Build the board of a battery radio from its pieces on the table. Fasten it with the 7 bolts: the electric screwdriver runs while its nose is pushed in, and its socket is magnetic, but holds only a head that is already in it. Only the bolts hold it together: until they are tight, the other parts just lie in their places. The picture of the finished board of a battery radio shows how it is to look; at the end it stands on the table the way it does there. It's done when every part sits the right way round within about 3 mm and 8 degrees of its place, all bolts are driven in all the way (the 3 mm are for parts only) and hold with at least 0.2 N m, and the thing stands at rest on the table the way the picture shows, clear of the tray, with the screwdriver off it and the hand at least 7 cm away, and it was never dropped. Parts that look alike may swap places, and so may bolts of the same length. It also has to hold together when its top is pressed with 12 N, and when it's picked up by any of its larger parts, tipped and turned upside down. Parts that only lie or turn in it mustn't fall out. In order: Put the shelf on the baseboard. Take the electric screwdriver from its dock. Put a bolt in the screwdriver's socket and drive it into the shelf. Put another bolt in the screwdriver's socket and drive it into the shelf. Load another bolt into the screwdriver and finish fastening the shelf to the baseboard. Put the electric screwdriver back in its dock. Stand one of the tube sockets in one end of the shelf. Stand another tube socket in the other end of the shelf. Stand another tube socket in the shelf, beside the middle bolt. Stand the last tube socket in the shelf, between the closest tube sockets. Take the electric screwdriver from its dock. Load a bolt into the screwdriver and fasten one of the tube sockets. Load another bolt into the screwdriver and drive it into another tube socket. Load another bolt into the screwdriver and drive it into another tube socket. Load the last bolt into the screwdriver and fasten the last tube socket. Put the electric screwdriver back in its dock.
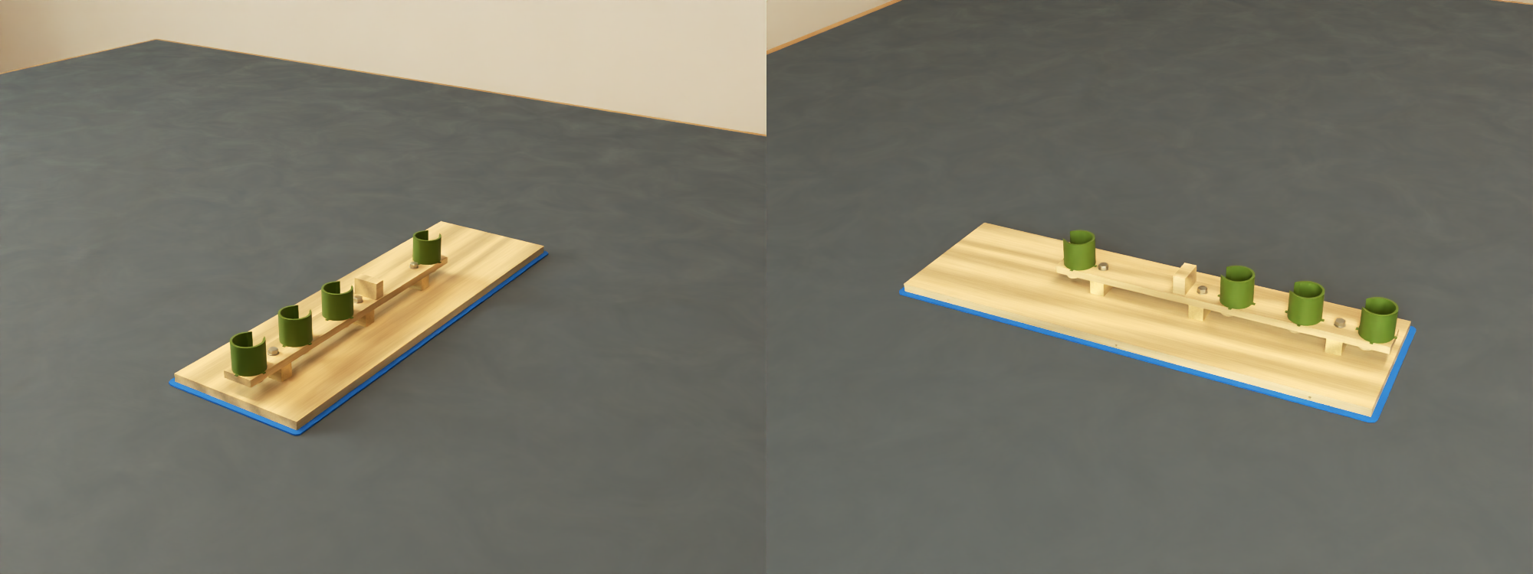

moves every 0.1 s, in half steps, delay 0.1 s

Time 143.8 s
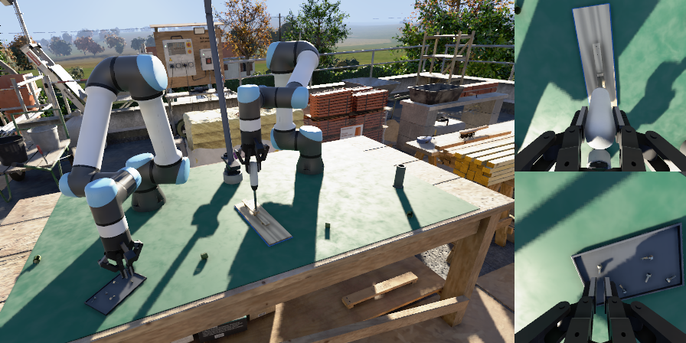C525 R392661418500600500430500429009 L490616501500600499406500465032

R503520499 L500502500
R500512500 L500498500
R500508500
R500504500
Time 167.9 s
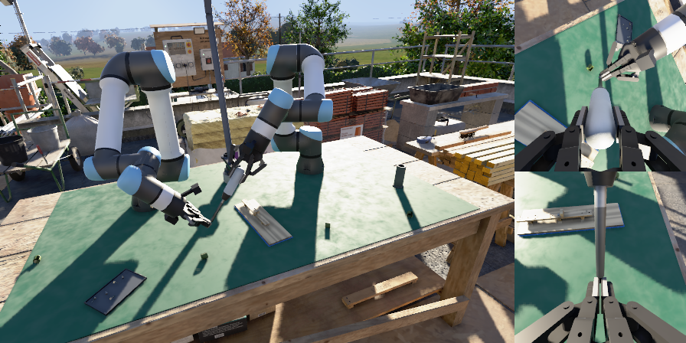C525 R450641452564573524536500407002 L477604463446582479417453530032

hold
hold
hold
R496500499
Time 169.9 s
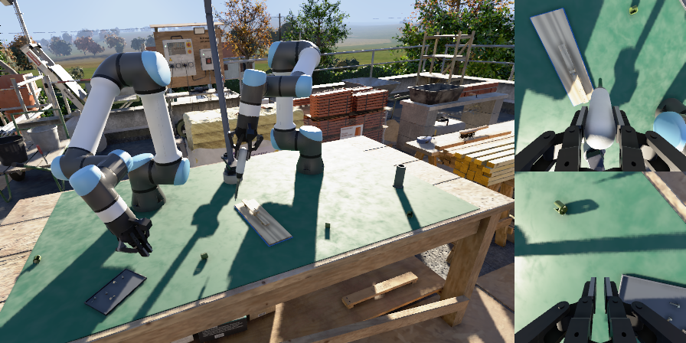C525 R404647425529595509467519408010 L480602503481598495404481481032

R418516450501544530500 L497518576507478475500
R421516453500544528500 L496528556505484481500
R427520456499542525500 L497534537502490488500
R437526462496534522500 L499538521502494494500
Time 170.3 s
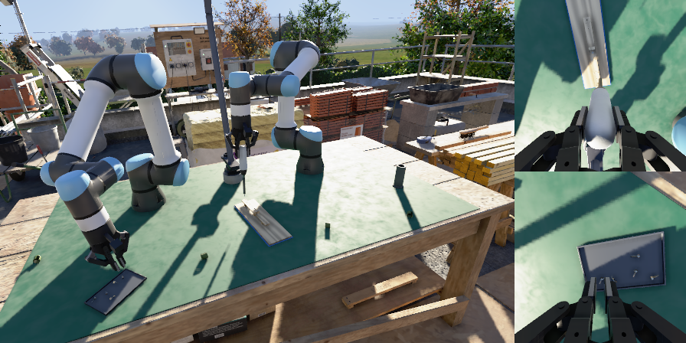C525 R386650414512599504436511424010 L479607518498600498406498467032

R449534470496528518500 L501536509
R467530479497518514500 L501526503
R483520487499510508500 L500514500
R494510493 L500506500
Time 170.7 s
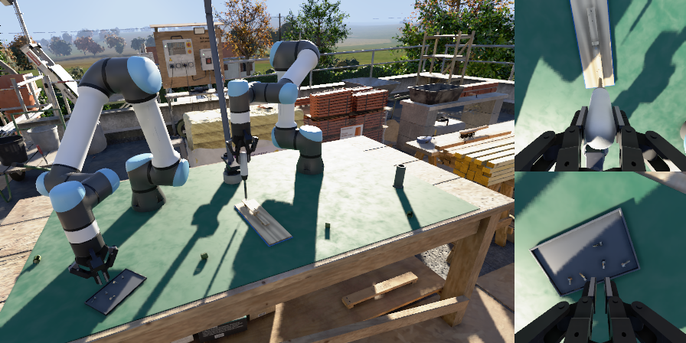C525 R377656409501600501423502436010 L480614520500600498406499465032

hold
R500500500497500501500
L500498500501500498500
hold
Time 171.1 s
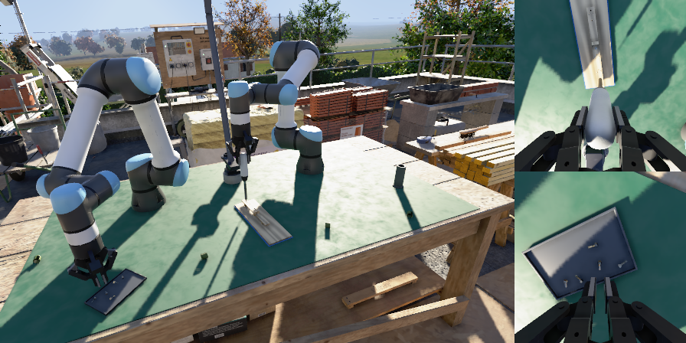C525 R376657408500600500422500437010 L480614520500600498406499465032

hold
hold
hold
hold
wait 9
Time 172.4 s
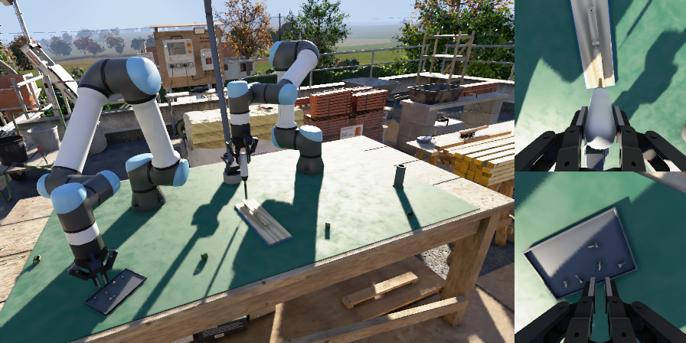C525 R376657408500600500422500437010 L480614520501600499406500465032

hold
hold
hold
hold
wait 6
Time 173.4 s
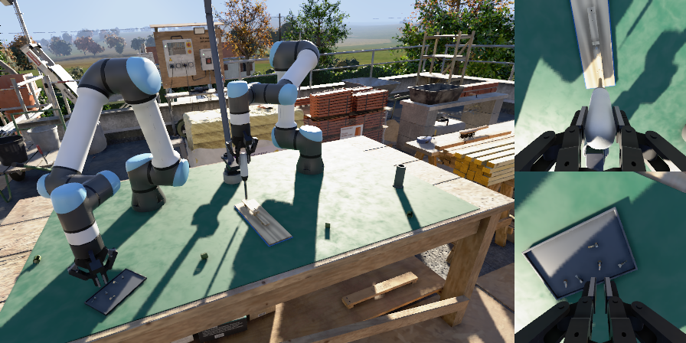C525 R376657408500600500422500437010 L480614520501600499406500465032

hold
hold
hold
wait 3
R502504501 L500502500
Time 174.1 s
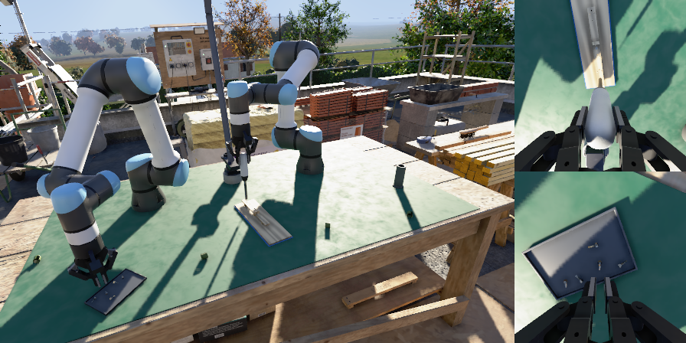C525 R376657408500600500422500437010 L480614520501600499406500465032

R503508499 L500506500
R503514497 L500508500
R504518495 L500508500
R503520497 L500506500
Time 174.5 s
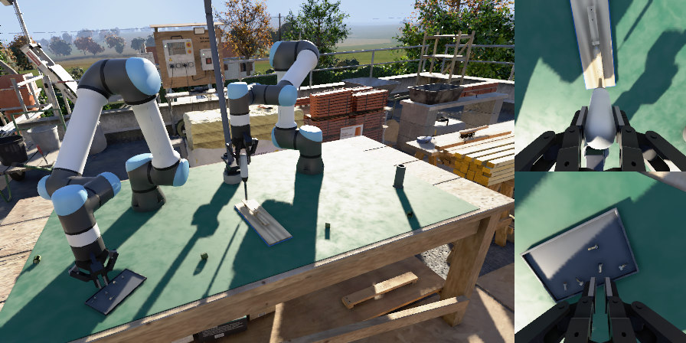C525 R377659408500600500422500437010 L479616520501600499406500465032

R501520498
R501516498
R501512498
R500508500
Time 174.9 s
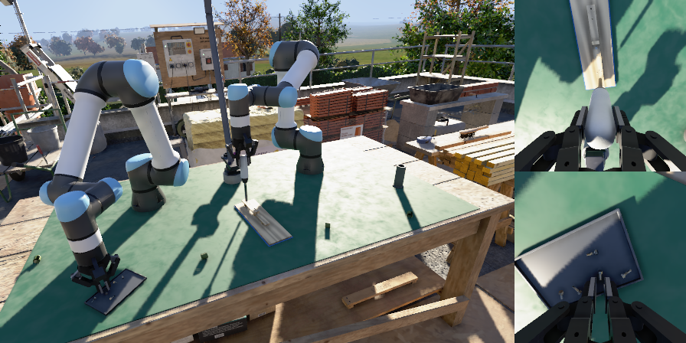C525 R377663407500600501422500437010 L479617520500600499406500465032

R500506500
hold
R500502500
R500502500500500500490
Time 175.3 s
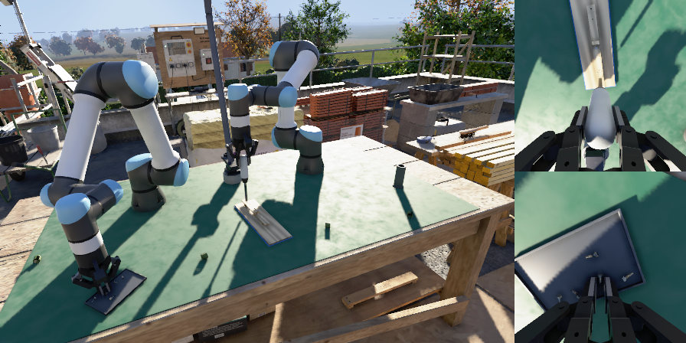C525 R377664407500600500422500437010 L479617520500600499406500465032

hold
hold
hold
hold
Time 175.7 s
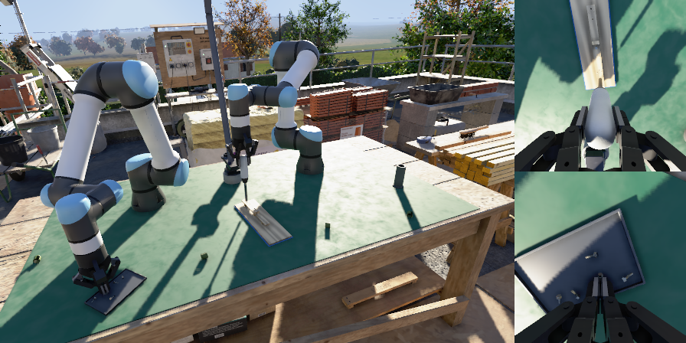C525 R377664407500600500422500437002 L479617520500600499406500465032

hold
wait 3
R500496500
R500490500
R500480500
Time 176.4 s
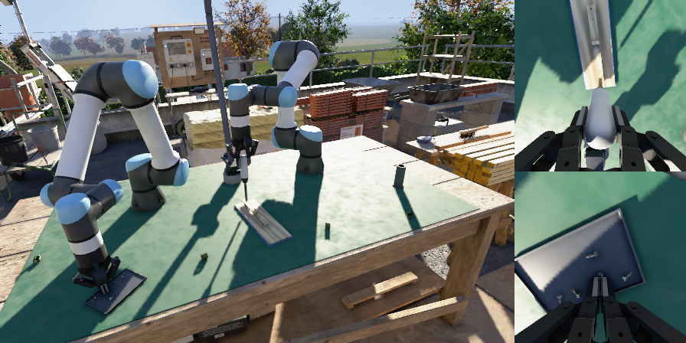C525 R377664407500600500422500437002 L480617520500600499406500465032

R500470500
R500464500
R500464500
R499472502
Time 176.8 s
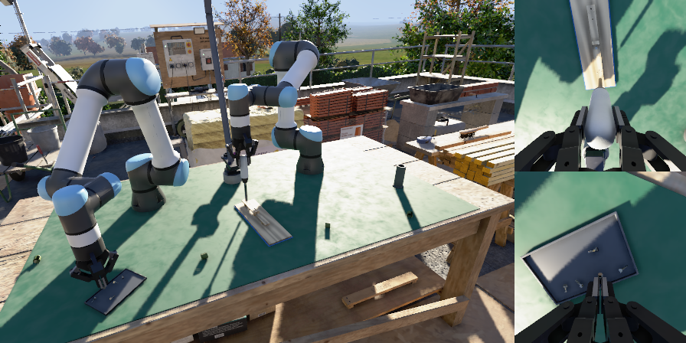C525 R377657407500600500422500437002 L480617520500600499406500465032

R500482500
R500492500
hold
hold
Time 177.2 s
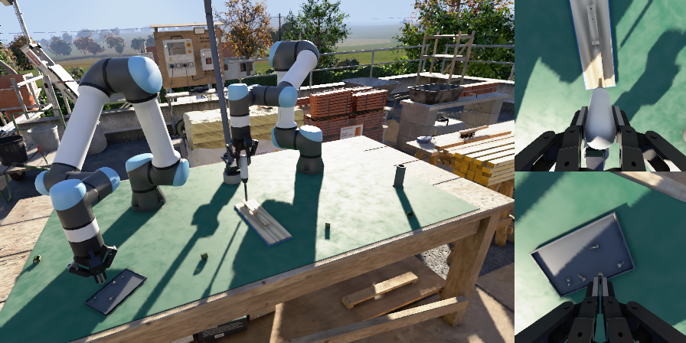C525 R377654407500600500422500437002 L479617520500600499406500465032

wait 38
R502500501 L500500500
R508500507500498500500 L500504500
R516500515499494497500 L498506499
R528498528496490494500 L497506501
R542498541495486492500 L500504500
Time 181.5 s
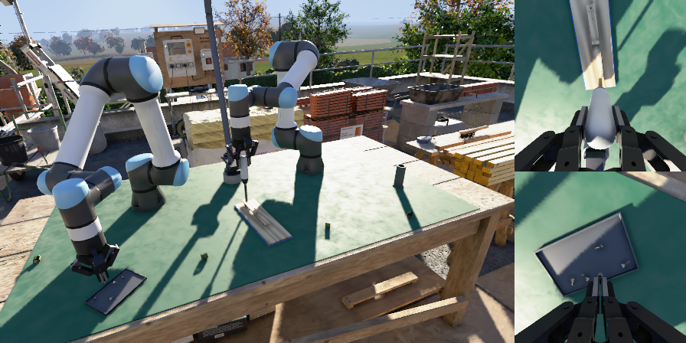C525 R379654409501600500423501436002 L479618520501600499406500465032

R558498556494480487500 L500510500
R567498566493476485500 L500512500
R570498569491474484500
R570498569491474484500 L500508500
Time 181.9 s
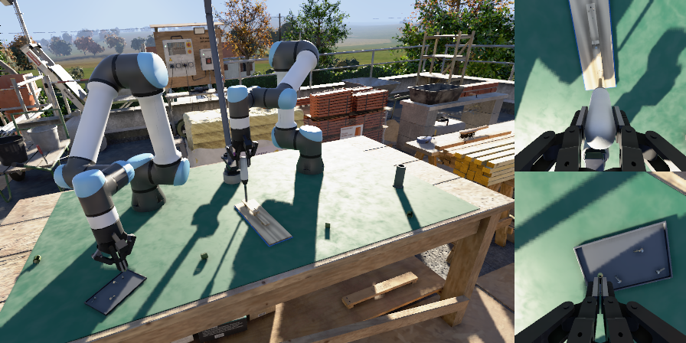C525 R391654420509599496433503426002 L479618520501600499406500465032

R571500572493474485500
R571500572493474485500
R573498572494472483500
R574498570494472483500 L499508502
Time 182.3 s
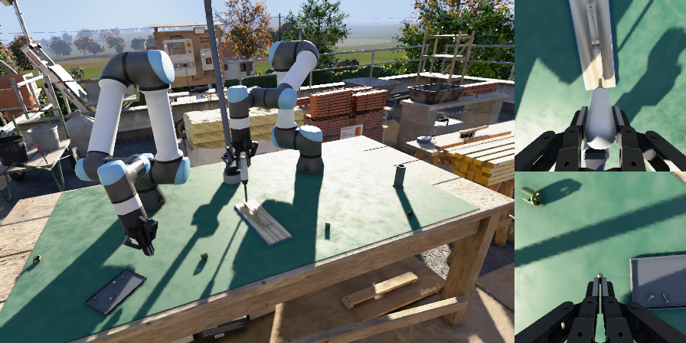C525 R406653436521597492449504414002 L479618520501600499406500465032

R574496570494474483500
R573496568494474483500 L500508500
R574498570494472483500 L500510500
R576498571494472483500
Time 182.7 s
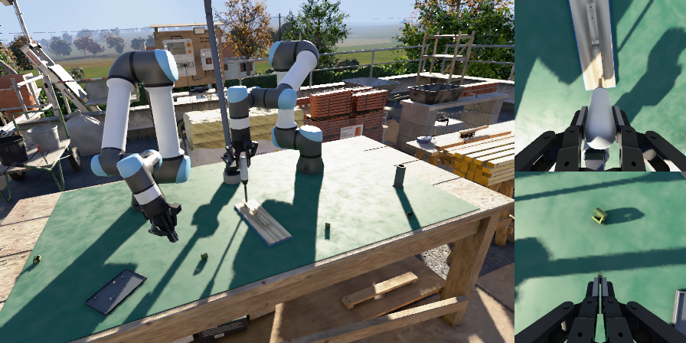C525 R422653451534594492468504405002 L479619520501600499406500465032

R574498570494472481500
R571498572494472481500
R571498574494472481500
R571498573494472481500
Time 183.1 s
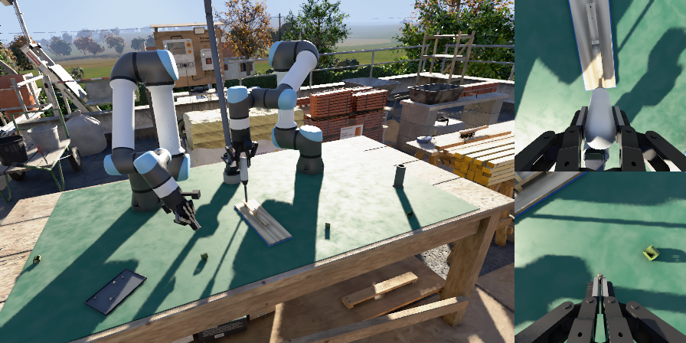C525 R438652467547588496489502401002 L479619520501600499406501465032

R571498572494472481500
R573498572496472482500 L500508500
R573498572496472482500
R573500572496472482500
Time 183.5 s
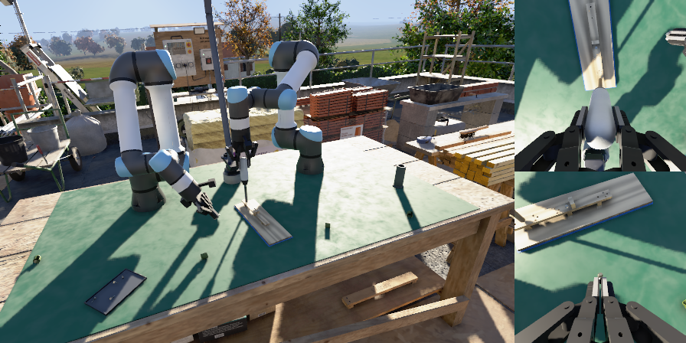C525 R455652484558581504512497401002 L479619520501600499406501465032

R572500570495474479500 L500508500
R568506564496476482500
R559518554497480484500 L502510501
R550528542500484487500
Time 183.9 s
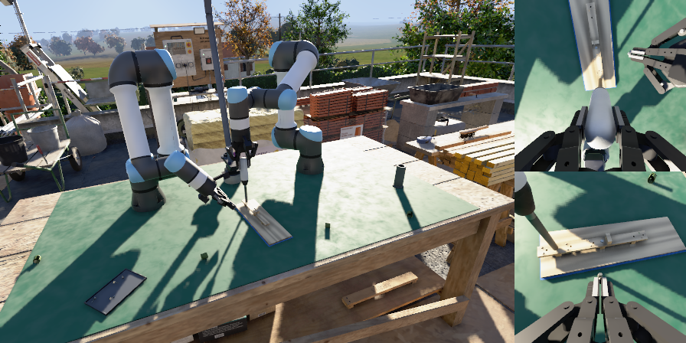C525 R468652497565575512527491404002 L479619520501600499406501465032

R537534527502490490500
R526534516500494494500
R514528507
R507522503
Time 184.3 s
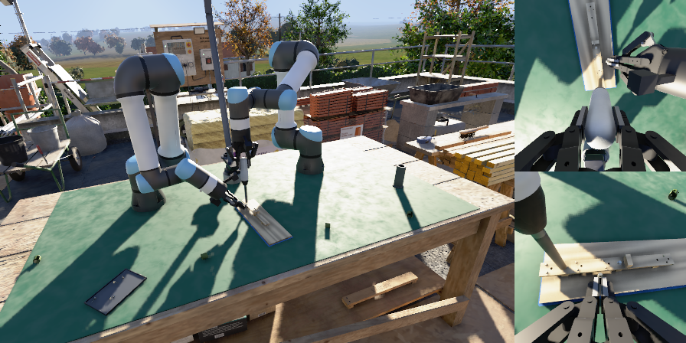C525 R477659504569571517535488407002 L479619520501600499406500465032

R504516500
R503512499 L500510500
R501510498
R498508499
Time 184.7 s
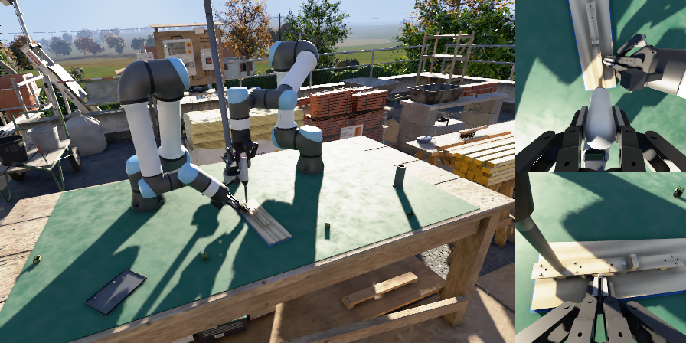C525 R478662505569570517535488407002 L479619520501600499406500465032

hold
hold
hold
hold
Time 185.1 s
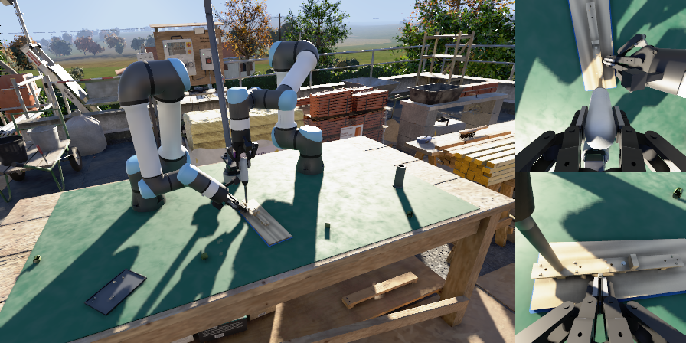C525 R478662505570570517535488407002 L479620519501600499406500465032

hold
hold
hold
hold
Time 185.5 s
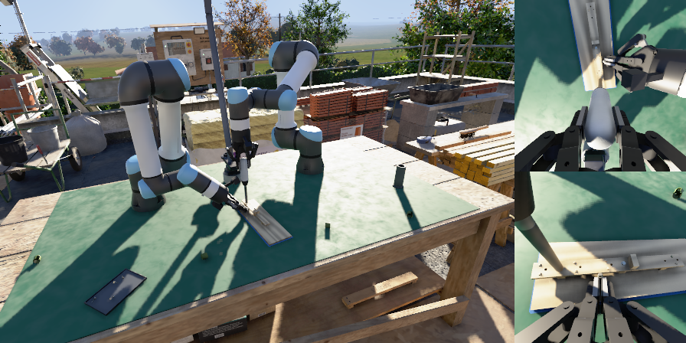C525 R478662505570570517535488407002 L479620519501600499406500465032

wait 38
L499502502
L499492502
L501478503
L502464501
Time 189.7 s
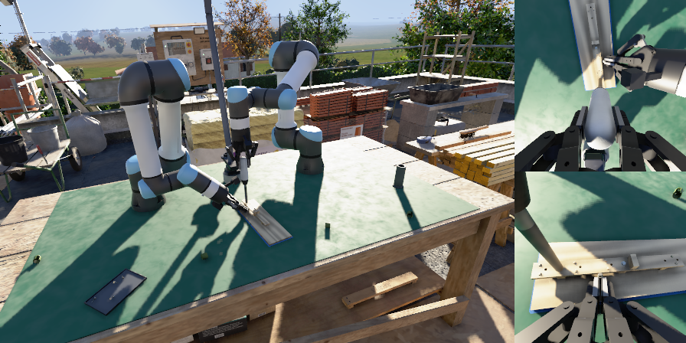C525 R478662505570570517535488407002 L479619520501600499406500465032

R498500499 L500452500
R496492499 L498456499
R494474498 L498468499
R491458495 L500480500
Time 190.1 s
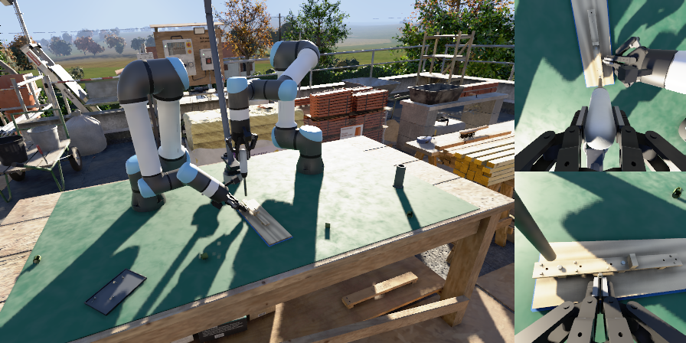C525 R478661504569570517535488407002 L479609520500600498406500465032

R487452489501500503500
R483454483
R475464469503498503500
R466476453505498504500 L501498498500498500500
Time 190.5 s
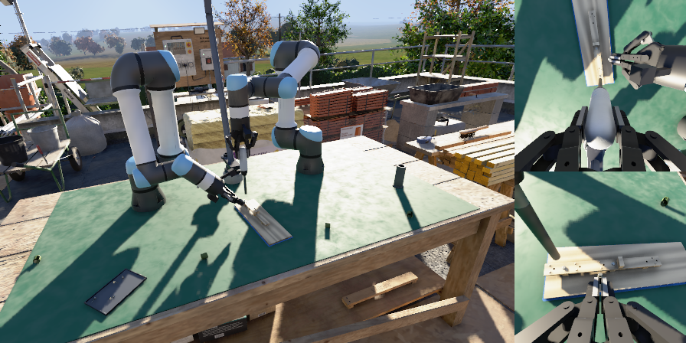C525 R474651501569570518535489407002 L479608520500600499406500465032

R458486435507496505500 L501496492499496502500
R453492425507496505500 L501494481500494506500
R452494418508496501500 L501492462500488513500
R451494415509496499500 L501492445499480519500
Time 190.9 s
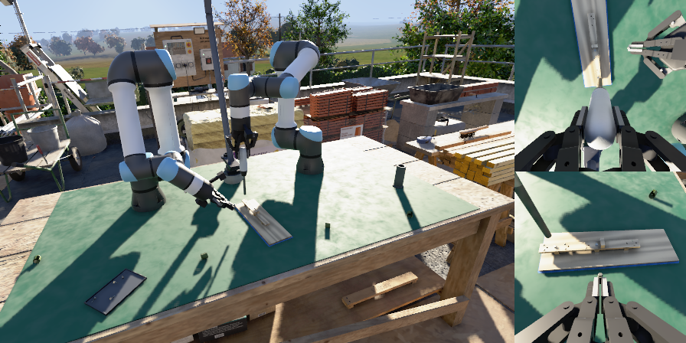C525 R464648485568569524538495408002 L479607515496600498408495460032

R449496415510498495500 L500490427498474523500
R449496415511500493500 L501486413498472527500
R449496415510500491500 L502482404497470531500
R451496415509502488500 L500482402496468533500
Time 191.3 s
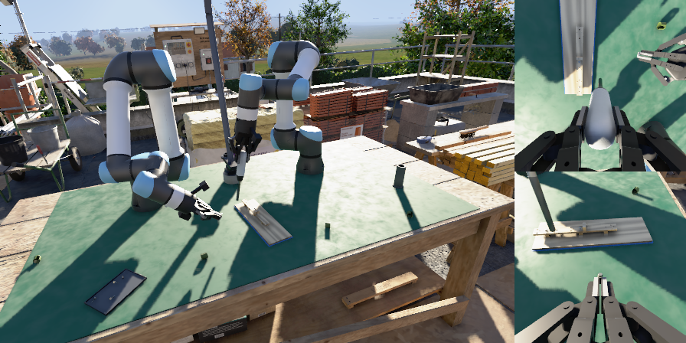C525 R454647469571564529538500408002 L480605500480598496419481445032

R460496423507502486500 L500482402497470531500
R473494434507502486500 L500484402497472531500
R490490453504504489500 L498486408497474531500
R503486469503504493500 L497492411496474528500
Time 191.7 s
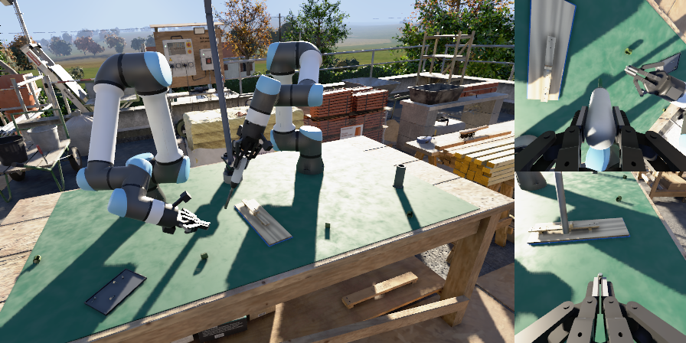C525 R447645454578555531536501407002 L480602479460591487439463429032

R509490486502502494500 L493502427495480524500
R510494495 L488510442496486518500
R506498500 L488512463498492512500
L490508481498496506500
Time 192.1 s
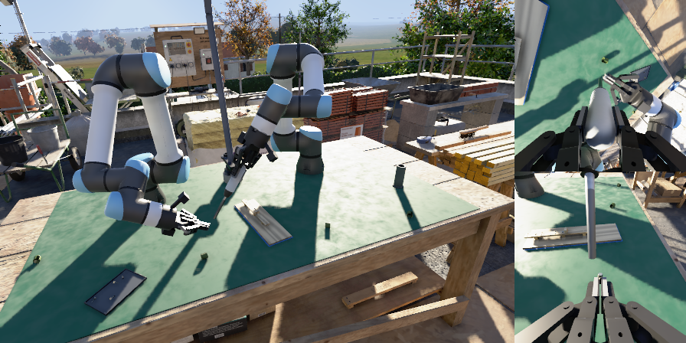C525 R448643451580552530535501406002 L478603464448583480456454423032

L496504494499498504500
L498500499
hold
hold
